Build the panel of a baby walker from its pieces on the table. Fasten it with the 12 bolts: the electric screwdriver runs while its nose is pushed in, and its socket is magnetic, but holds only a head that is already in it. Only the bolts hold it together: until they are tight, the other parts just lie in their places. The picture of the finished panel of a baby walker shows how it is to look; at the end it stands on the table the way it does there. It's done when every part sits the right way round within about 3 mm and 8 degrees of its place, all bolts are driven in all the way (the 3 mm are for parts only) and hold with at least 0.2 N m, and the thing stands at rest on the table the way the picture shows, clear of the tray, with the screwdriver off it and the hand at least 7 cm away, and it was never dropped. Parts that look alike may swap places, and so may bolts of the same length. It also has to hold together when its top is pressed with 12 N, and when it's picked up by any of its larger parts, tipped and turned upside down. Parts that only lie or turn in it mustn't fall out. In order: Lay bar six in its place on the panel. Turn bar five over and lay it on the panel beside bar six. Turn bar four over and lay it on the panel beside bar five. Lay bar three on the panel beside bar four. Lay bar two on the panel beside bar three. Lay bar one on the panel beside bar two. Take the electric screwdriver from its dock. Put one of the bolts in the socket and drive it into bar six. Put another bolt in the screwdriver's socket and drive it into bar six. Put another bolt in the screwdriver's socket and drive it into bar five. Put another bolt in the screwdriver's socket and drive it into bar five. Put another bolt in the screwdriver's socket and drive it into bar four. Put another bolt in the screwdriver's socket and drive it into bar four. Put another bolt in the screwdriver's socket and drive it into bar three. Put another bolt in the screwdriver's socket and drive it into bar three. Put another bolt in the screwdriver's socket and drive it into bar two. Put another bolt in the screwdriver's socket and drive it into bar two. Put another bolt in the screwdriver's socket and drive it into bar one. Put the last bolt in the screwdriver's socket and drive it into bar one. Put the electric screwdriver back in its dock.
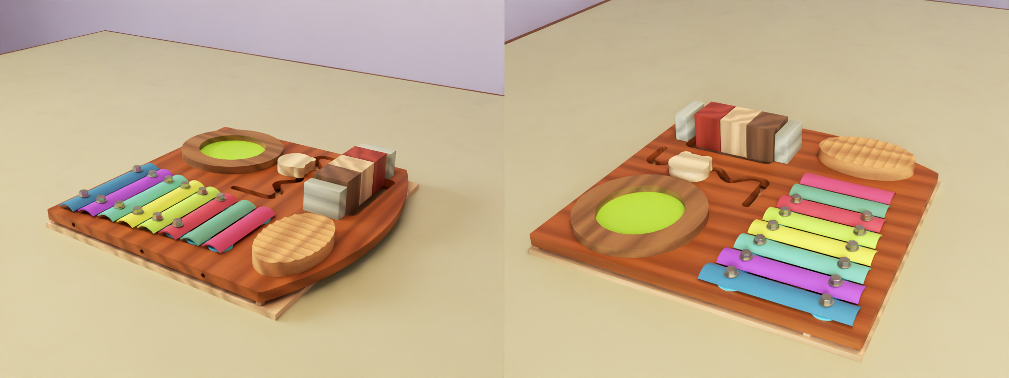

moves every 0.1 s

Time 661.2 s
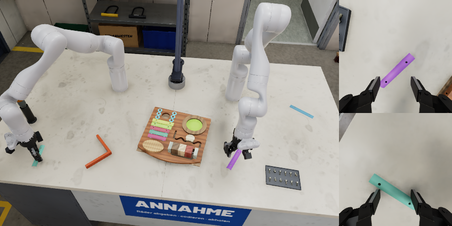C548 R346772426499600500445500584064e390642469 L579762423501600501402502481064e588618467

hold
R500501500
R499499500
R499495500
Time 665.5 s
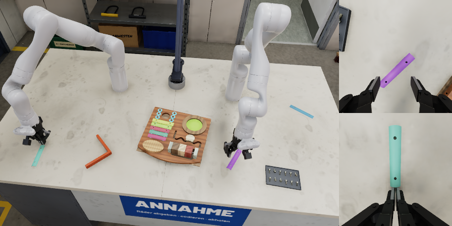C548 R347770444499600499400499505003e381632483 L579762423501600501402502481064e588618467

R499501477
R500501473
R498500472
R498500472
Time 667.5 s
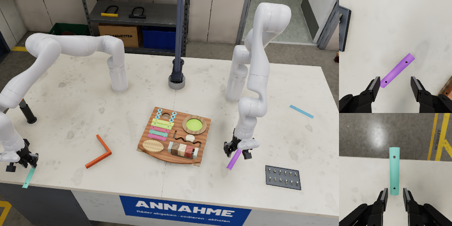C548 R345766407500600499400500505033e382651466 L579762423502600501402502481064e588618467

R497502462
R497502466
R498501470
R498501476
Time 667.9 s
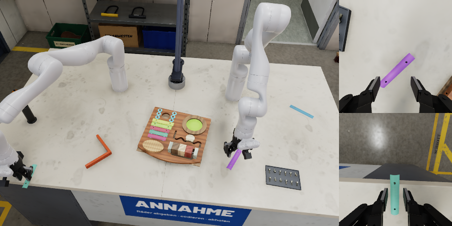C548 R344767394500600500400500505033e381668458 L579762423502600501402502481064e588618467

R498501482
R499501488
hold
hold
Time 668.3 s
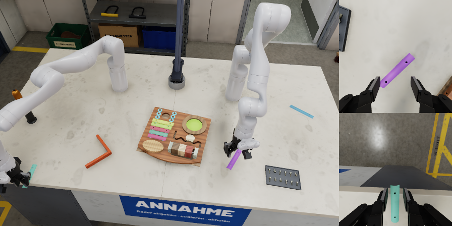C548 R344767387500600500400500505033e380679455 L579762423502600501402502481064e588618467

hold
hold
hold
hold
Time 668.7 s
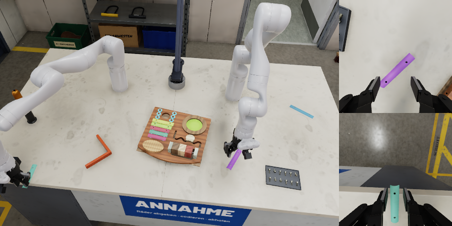C548 R344767387500600499400500505033e380678455 L579762423501600501402502481064e588618467

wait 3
R500503500
R501506500501500500500
R501509501
R501510500
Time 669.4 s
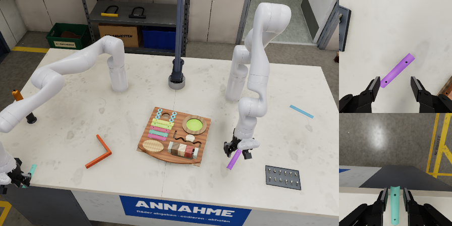C548 R344769387500600500400500505033e380680455 L579762423501600501402502481064e588618467

R500509499
R501508500500501500500
R501506501
hold
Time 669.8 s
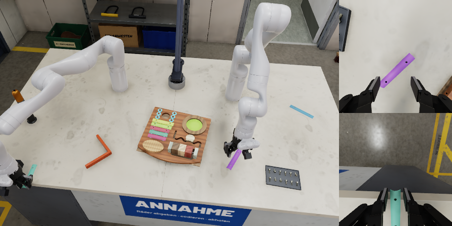C548 R344772387500600500400500506033e380681455 L579762423501600501402502481064e588618467

R499499499
R499499499500500500486
hold
R500501501
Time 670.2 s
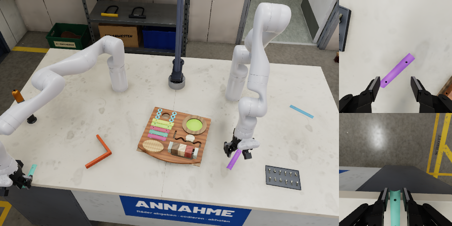C548 R344772387500600500400500506031e380682454 L579762423501600501402502481064e588618467

hold
hold
R500496500500500500496
R500491500
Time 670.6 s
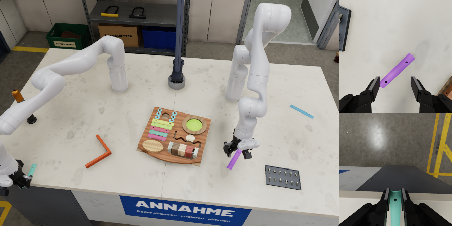C548 R344772387500600500400500506021e380681455 L579762423501600501402502481064e588618467

R501486503
R501485509
R501485516
R502485523
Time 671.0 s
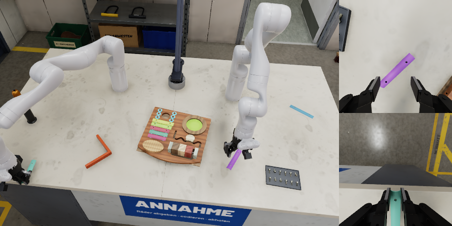C548 R344766391500600500400500506021e381671457 L579762423501600501402502481064e588618467

R502487524
R502491518
R502495510
R501498504
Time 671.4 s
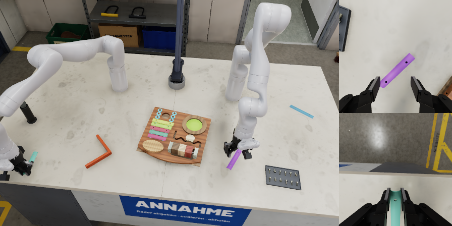C548 R345762398500600500400500506021e382658462 L579762423501600501402502481064e588618467

hold
hold
hold
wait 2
R500498500
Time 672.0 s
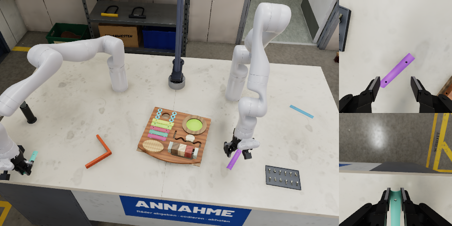C548 R345762398500600500400500506021e382658462 L579762423501600501402502481064e588618467

R500492500
R503486502500501500500
R514484509500505500500
R527488517500510500500
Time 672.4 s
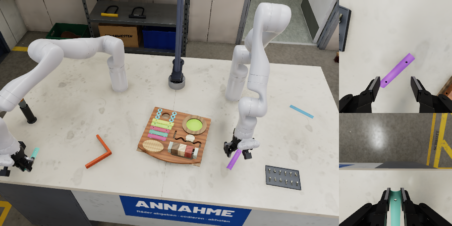C548 R349757401500600500401500512021e384653464 L579762423501600501402502481064e588618467

R536493522500513501500
R539496525500515501500
R543498528500516500500
R545499529500517500500
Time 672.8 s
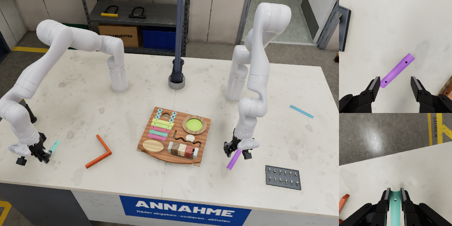C548 R366756412499600499406500534021e396637470 L579762423501600501402502481064e588618467

R545497528500517501500
R545498529501517500500e537475513
R544498529501517500500
R544498529501517500500
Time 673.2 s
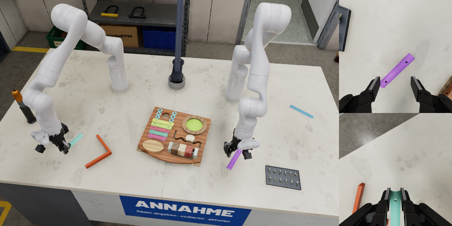C548 R385755424499600500417499556021e411625476 L579762423501600501402502481064e588618467

R545498529500517501500
R545498529500517501500
R544498529500516500500
R544498529501516500500
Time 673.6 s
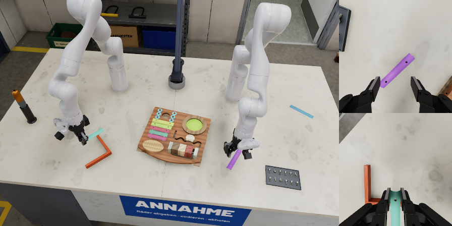C548 R402754435498600499432499573021e425617484 L579762423501600501402502481064e588618467

R545499529501517500500
R545499529501517500500
R544499529500517500500
R543499529500516501500
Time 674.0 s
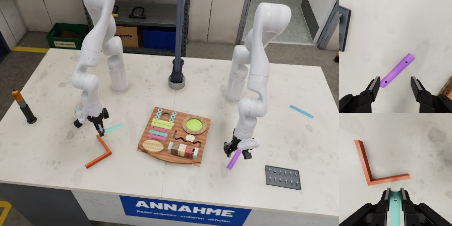C548 R423754448498600500455499589021e437612493 L579762423501600501402502481064e588618467

R543500528501516501500
R543500527501516500500
R542499527500516500500
R540499527500515500500
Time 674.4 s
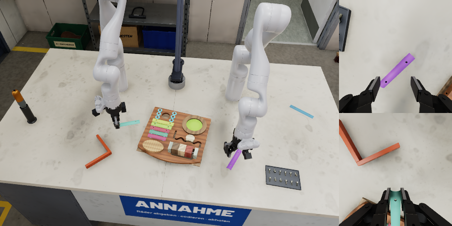C548 R441754460497600501478499597021e448609503 L579762423501600501402502481064e588618467

R539499527500515500500
R537499526500514500500
R537500525500514500500
R537499523500514500500
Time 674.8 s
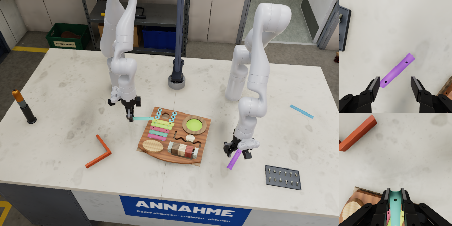C548 R457754471497600501499499600021e457607513 L579762423501600501402502481064e588618467

R537499523501513500500e524500524
R537499523501513500500
R537500524501514500500
R534503522500513500500
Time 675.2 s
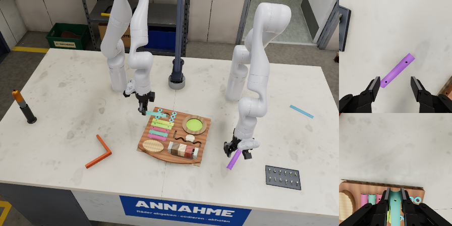C548 R472753480497600502519499598021e467608523 L579762423501600501402502481064e588618467

R528510518500510500500
R519516513500507500500
R509518506
R502513501
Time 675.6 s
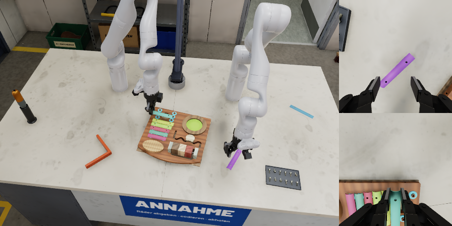C548 R479760485496600502527500596021e475611525 L579762423501600501402502481064e588618467

R499506499
hold
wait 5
R500500500
hold
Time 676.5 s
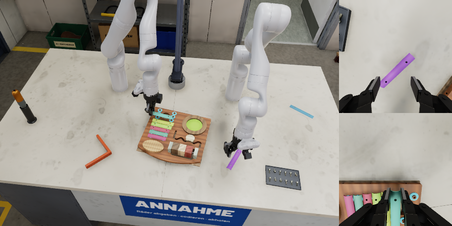C548 R479761485497600502527499596021e475611523 L579762423501600501402502481064e588618467

R500500500500501500500
hold
hold
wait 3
R500503500499500500500
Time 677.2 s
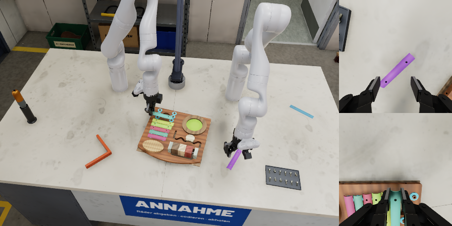C548 R479761485497600501528499596021e475612523 L579762423501600501402502481064e588618467

R499507500497500501500
R499509501
R500508501498499501500
R500507501
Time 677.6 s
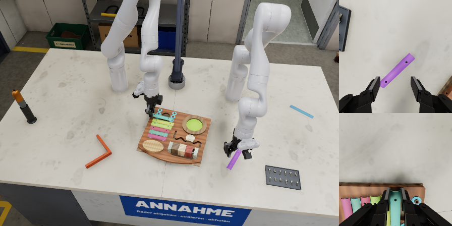C548 R478764485496600498528503596021e478613522 L579762423501600501402502481064e588618467

R500506501500500500515
R500503500500500500505
R500501499
hold
